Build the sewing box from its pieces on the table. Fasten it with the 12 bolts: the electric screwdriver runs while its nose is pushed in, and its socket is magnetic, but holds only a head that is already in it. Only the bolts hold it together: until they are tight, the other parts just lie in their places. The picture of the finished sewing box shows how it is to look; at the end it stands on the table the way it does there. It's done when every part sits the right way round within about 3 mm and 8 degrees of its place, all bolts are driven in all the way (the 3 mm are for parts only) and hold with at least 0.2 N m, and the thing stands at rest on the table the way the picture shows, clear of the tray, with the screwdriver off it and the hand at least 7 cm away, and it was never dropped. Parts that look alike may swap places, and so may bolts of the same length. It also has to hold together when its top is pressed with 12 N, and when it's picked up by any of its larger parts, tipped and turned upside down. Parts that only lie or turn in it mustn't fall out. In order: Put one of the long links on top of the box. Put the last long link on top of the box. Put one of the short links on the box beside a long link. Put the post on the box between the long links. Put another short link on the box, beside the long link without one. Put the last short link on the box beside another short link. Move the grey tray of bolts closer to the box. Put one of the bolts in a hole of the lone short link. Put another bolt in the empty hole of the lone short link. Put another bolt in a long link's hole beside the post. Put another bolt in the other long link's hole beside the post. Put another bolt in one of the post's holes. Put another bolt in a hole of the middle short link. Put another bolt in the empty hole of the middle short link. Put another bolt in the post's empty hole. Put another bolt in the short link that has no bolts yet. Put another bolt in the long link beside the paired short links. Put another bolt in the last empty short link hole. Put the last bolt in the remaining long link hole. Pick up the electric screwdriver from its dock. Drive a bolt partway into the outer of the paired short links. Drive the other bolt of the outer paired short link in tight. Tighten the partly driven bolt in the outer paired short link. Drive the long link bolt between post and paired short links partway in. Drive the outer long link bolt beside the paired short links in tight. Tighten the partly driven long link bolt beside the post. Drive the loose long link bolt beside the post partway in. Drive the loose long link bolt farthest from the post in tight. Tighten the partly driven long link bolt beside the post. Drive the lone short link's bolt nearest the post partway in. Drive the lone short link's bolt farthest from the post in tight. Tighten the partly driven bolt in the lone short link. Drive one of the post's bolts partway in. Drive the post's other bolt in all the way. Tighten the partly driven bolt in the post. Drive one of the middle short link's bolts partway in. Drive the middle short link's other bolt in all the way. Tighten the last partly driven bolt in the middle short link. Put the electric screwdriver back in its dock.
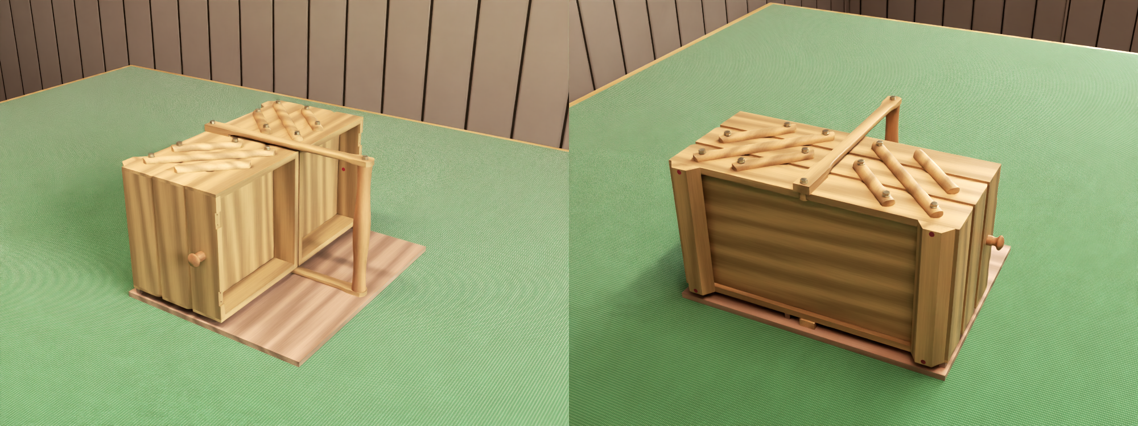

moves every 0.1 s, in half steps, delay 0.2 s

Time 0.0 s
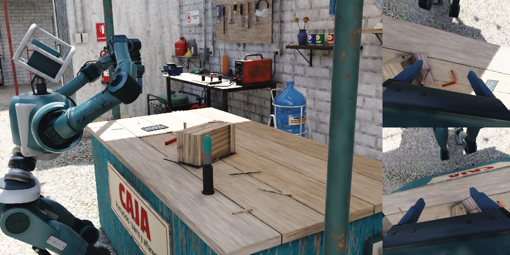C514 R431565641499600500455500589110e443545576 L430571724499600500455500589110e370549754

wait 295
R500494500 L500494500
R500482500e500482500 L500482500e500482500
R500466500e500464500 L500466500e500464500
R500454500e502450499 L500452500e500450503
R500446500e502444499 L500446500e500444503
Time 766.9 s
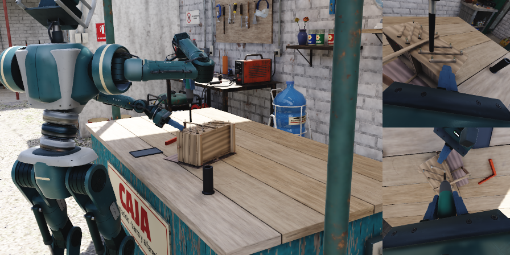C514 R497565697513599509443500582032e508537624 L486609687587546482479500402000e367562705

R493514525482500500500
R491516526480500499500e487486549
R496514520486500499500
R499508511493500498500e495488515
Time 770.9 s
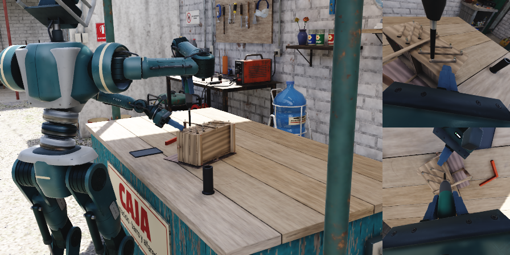C514 R496569696513599509443500582032e509533622 L486609687587546482479500402000e367561705

hold
R497500500
R496500498
R497500497501500502500
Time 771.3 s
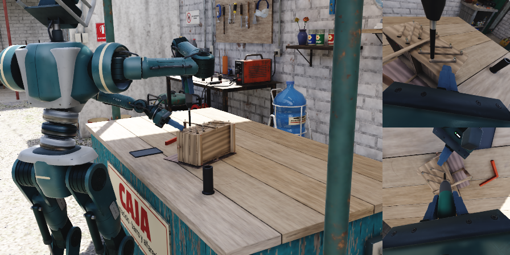C514 R496569696514599509443500582032e509533622 L486609687587546482479500402000e367561705

R502500496
hold
R504500499
R506500500
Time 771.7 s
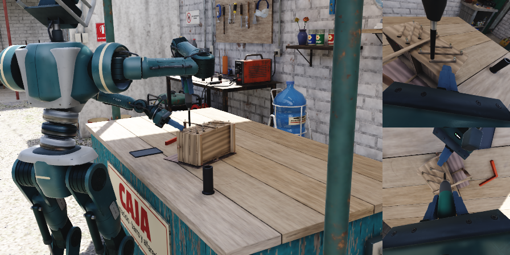C514 R496569696513599510443500582032e509533621 L486609687587546482479500402000e367561705

R505500503
R503500503
R498500504
R497500503
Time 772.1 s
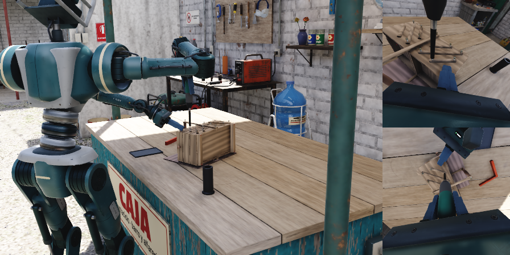C514 R497570696512599509443499582032e509533622 L486609687587546482479500402000e367561705

R497500500
hold
hold
R500500500
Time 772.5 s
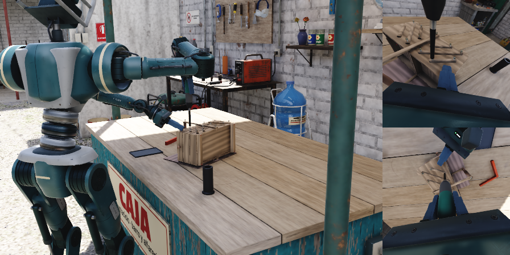C514 R496569696513599509443500582032e509533622 L486609687587546482479500402000e367561705

hold
hold
hold
hold
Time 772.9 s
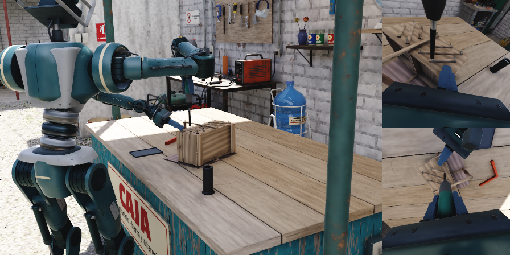C514 R496569696513599509443500582032e509533622 L486609687587546482479500402000e367561705

hold
hold
hold
hold
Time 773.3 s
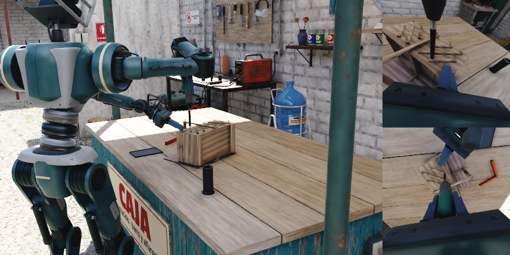C514 R496569696513599509443500582032e509533622 L486609687587546482479500402000e367561705

hold
hold
hold
hold
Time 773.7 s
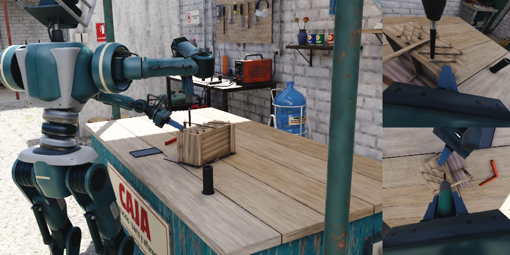C514 R496569696513599509443500582032e509533622 L486609687587546482479500402000e367561705

R500504500
R500506500
R500508500
R500510500
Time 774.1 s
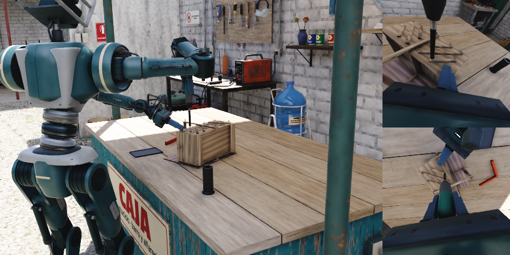C514 R496570696513599509443500582032e509533622 L486609687587546482479500402000e367561705

R500512500
R500512500
hold
hold
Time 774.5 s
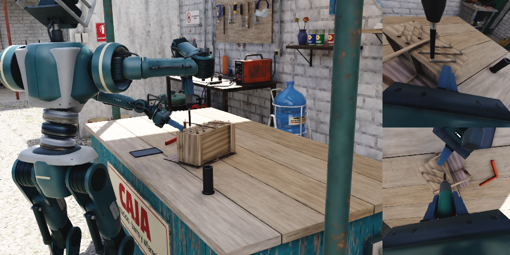C514 R496570696514599510443500582032e509533622 L486609687587546482479500402000e367561705

R501510502
R501512502
hold
hold
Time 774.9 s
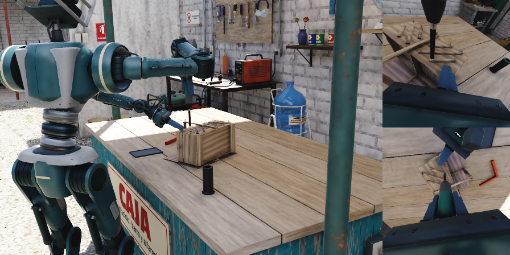C514 R496570696513599509443500582032e509533622 L486609687587546482479500402000e367561705

hold
hold
hold
hold
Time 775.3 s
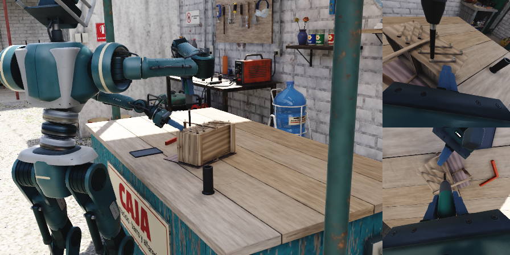C514 R496571696513599509443500582032e509533622 L486609687587546482479500402000e367561705

hold
hold
R500510500
hold
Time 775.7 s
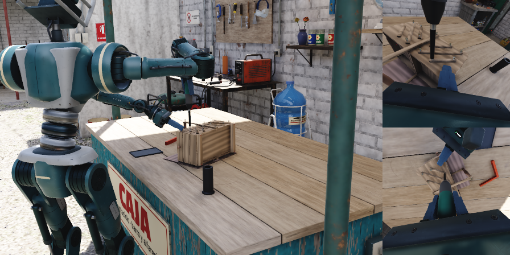C514 R496571696513599509443500582032e509533622 L486609687587546482479500402000e367561705

hold
R501508502
R501498502
R500492500
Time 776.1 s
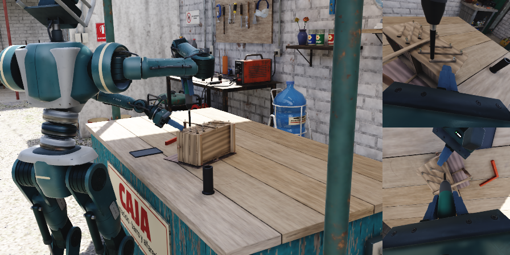C514 R496571696514599510443500582032e509533622 L486609687587546482479500402000e367561705

R500496500
hold
hold
hold
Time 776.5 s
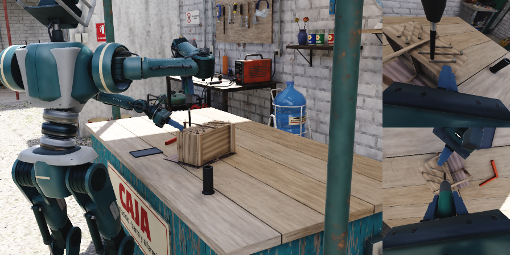C514 R496570696513599509443500582032e509533622 L486609687587546482479500402000e367561705

hold
hold
hold
R500490500
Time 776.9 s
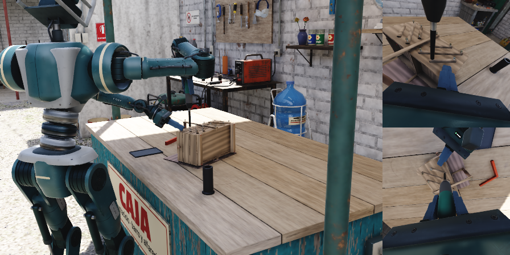C514 R496570696513599509443500582032e509533622 L486609687587546482479500402000e367561705

R502476499
R503466497
R500470497
R501482486
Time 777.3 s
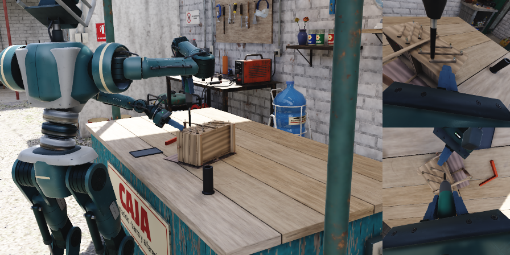C514 R497567696513599509443500582032e509532622 L486609687587546482479500402000e367561705

R504494468
R505500451
R505500445
R503500452
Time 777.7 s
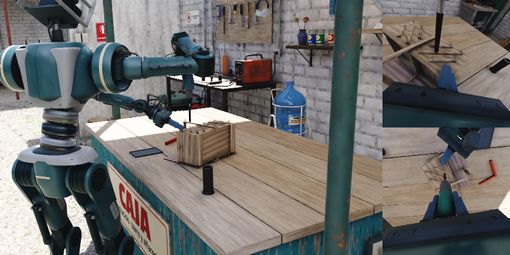C514 R497564691513599510443500582032e510531616 L486609687587546482479500402000e367561705

R502500466
R501500480
hold
hold
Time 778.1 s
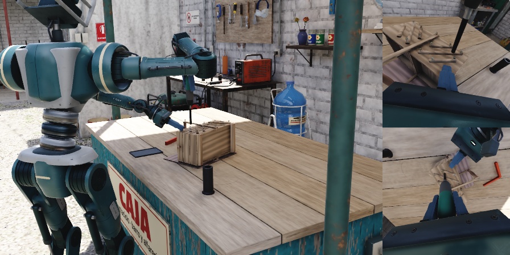C514 R498564682513599510443499582032e510531609 L486609687587546482479500402000e367561705

hold
hold
hold
hold
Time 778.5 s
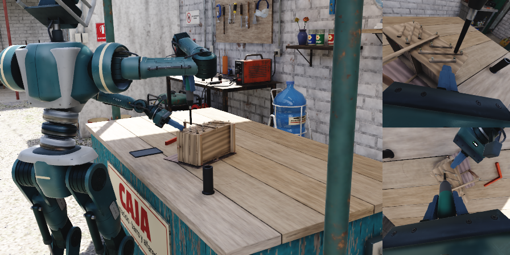C514 R498565682513599509443500582032e510531609 L486609687587546482479500402000e367561705

hold
hold
hold
hold
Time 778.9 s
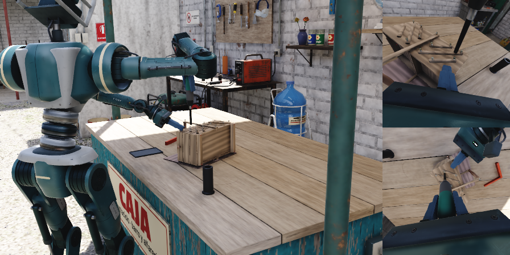C514 R498565682513599509443500582032e510531609 L486609687587546482479500402000e367561705

hold
hold
hold
hold
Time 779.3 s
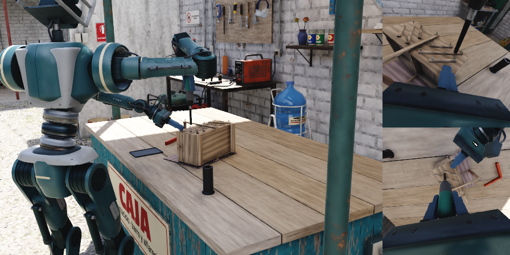C514 R498565682513599509443500582032e510531609 L486609687587546482479500402000e367561705

hold
hold
hold
hold
hold
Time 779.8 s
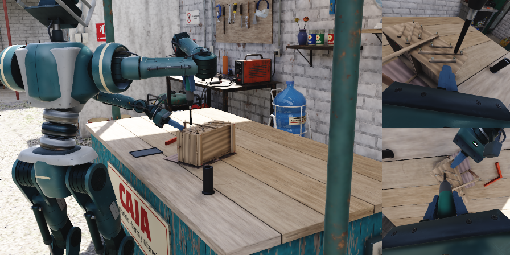C514 R498565682513599509443500582032e510531609 L486609687587546482479500402000e367561705

hold
hold
hold
hold
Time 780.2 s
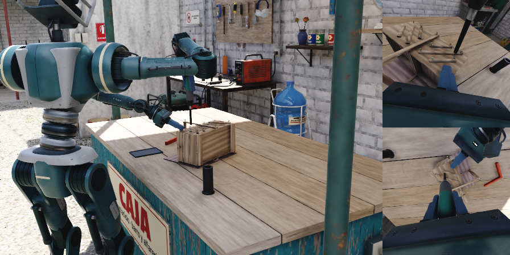C514 R498565682513599509443500582032e510531609 L486609687587546482479500402000e367561705

hold
hold
hold
hold
hold
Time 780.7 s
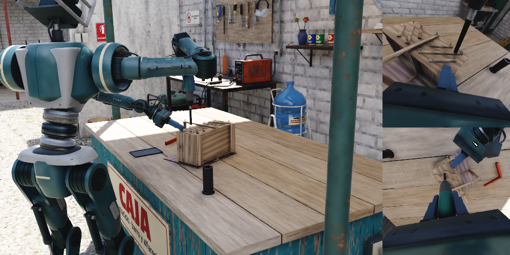C514 R498565682513599509443500582032e510531609 L486609687587546482479500402000e367561705

hold
hold
hold
hold
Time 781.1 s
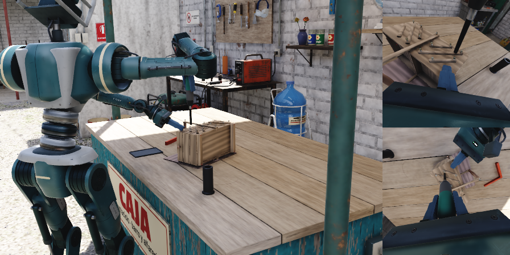C514 R498565682513599509443500582032e510531609 L486609687587546482479500402000e367561705

hold
hold
hold
hold
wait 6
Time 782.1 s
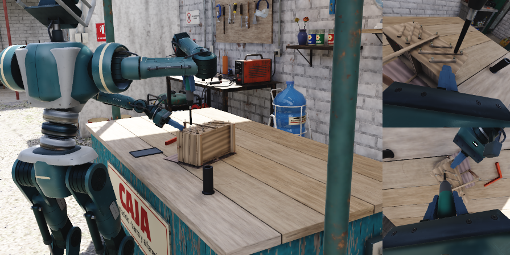C514 R498565682513599509443500582032e510531609 L486609687587546482479500402000e367561705

hold
hold
R501502492506500500500
R499508480511500501500
R499512472514500501500
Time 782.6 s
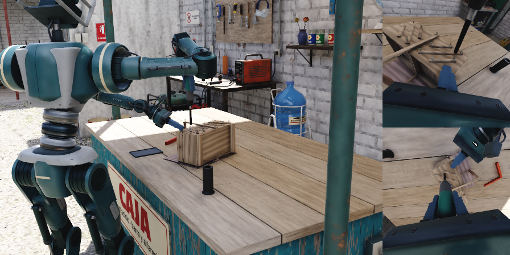C514 R498565682513599511443498582032e510531607 L486609687587546482479500402000e367561705

R499514472514500501500
R500512479513500499500
R501510486510500499500
R502506493506500500500
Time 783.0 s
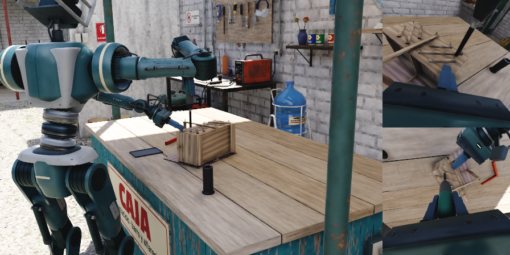C514 R497568676513597521443490582032e509531595 L486609687587546482479500402000e367561705

R500504497
R498504501
hold
hold
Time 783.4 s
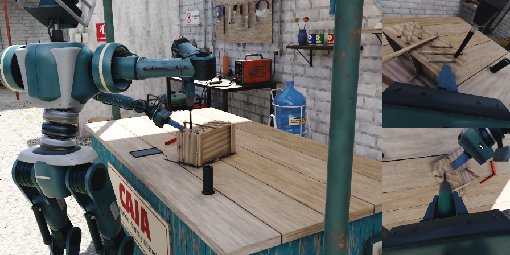C514 R498569675513596523443488581032e509531592 L486609687587546482479500402000e367561705

R500502500
R500502503
R501502504
R502502506
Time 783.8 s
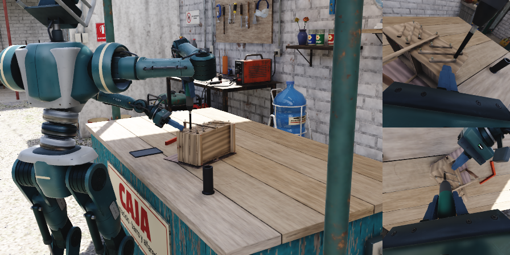C514 R497569676512596523443488581032e509531593 L486609687587546482479500402000e367561705

R500500506
R499500508497500500500
R501500510496500501500
R501500513494500500500
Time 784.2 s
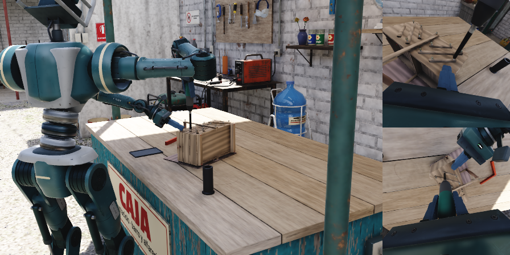C514 R497569677513597522443489581032e509532595 L486609687587546482479500402000e367561705

R498500513493500498500
R501502513492500499500
R501502513493500501500
R501500510493500501500
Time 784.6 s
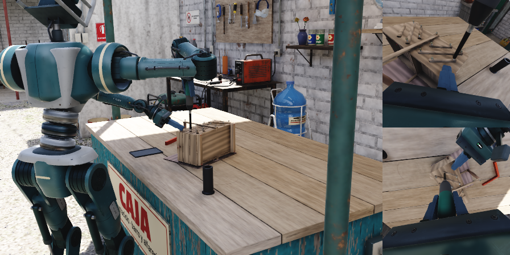C514 R497569679513598516443495582032e510532601 L486609687587546482479500402000e367561705

R501498510493500498500
R499498508494500500500
hold
R501498502499500498500
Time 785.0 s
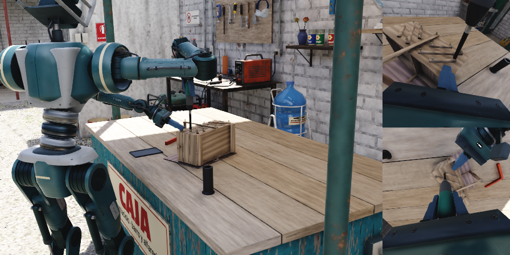C514 R497570681513599510443499582032e510533606 L486609687587546482479500402000e367561705

hold
hold
R500498500
hold
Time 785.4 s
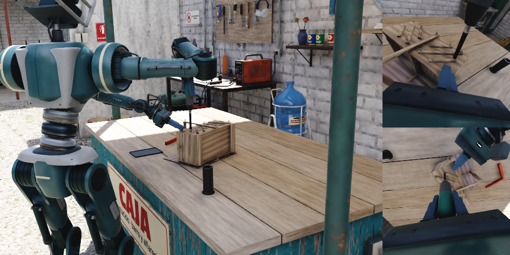C514 R497569681513599509443500582032e510533607 L486609687587546482479500402000e367561705

hold
hold
hold
hold
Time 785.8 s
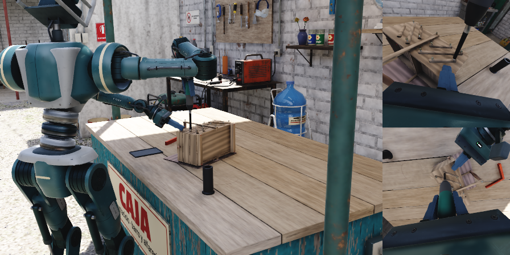C514 R497569681513599509443500582032e510533607 L486609687587546482479500402000e367561705

hold
hold
hold
R499498498
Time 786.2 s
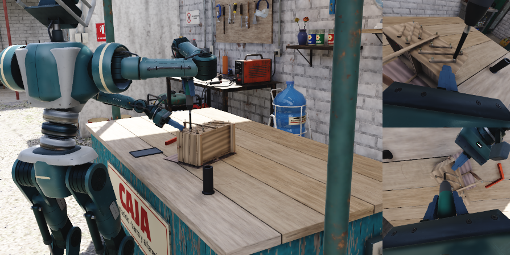C514 R497569681513599509443500582032e510533607 L486609687587546482479500402000e367561705

R499500498
R500500497
R503500497
hold
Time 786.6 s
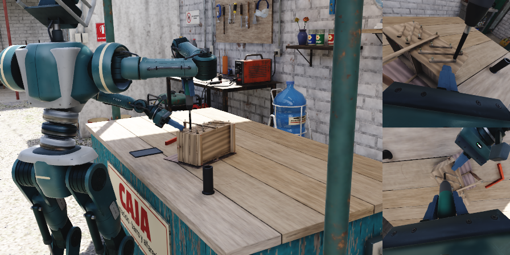C514 R497570681513599510443499582032e510533607 L486609687587546482479500402000e367561705

R504502502
hold
R501502504
hold
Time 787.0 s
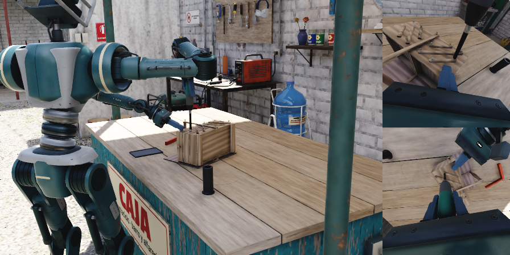C514 R497570681513599510443499582032e510533607 L486609687587546482479500402000e367561705

R497502503
R497502500
R496502498
R499500498
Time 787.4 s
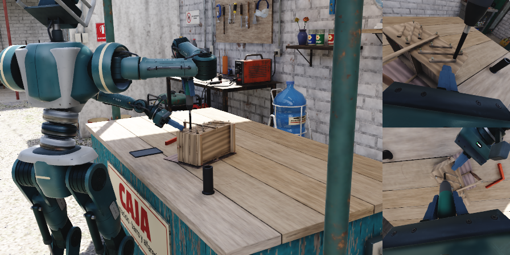C514 R497570681513599509443500582032e510533607 L486609687587546482479500402000e367561705

R502500496
hold
R504500499
hold
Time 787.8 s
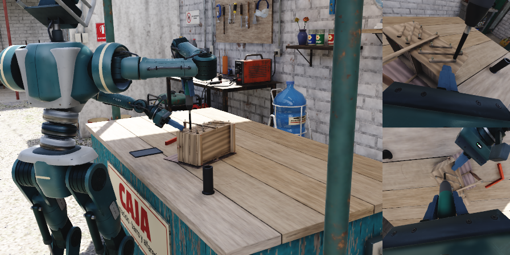C514 R497570681513599510443499582032e510533606 L486609687587546482479500402000e367561705

R503500503
hold
hold
hold
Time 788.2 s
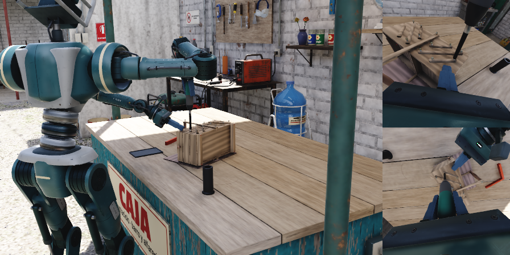C514 R497570681513599509443500582032e510533607 L486609687587546482479500402000e367561705

hold
hold
hold
hold
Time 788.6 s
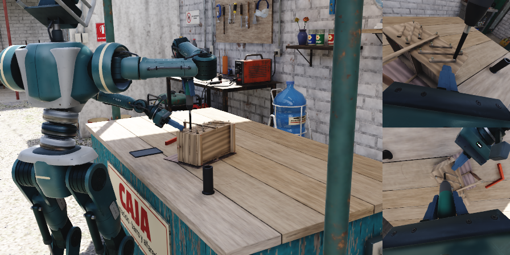C514 R497570681513599509443500582032e510533607 L486609687587546482479500402000e367561705

hold
hold
hold
hold
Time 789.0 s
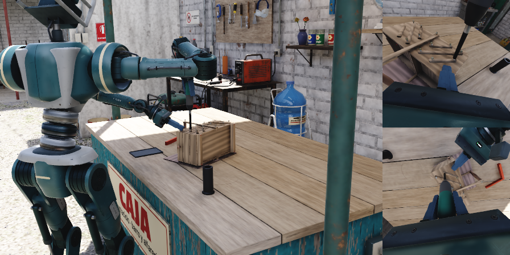C514 R497570681513599509443500582032e510533607 L486609687587546482479500402000e367561705

hold
R500502500
R500506500
R501508502
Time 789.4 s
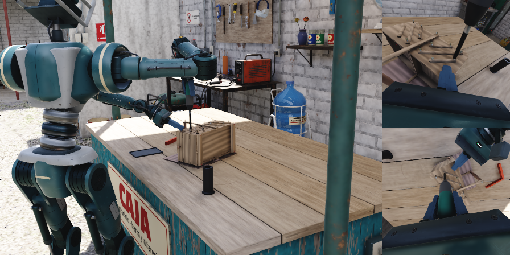C514 R497570681513599509443500582032e510533607 L486609687587546482479500402000e367561705

R501510502
R501512502
R502512499
R503512500
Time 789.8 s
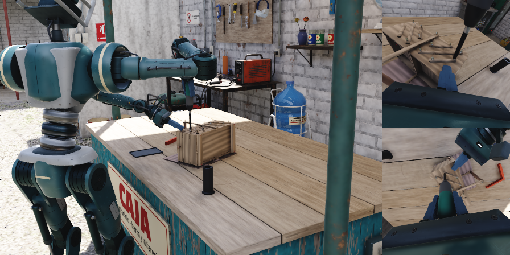C514 R497570681513599509443500582032e510533607 L486609687587546482479500402000e367561705

hold
hold
hold
R502510499
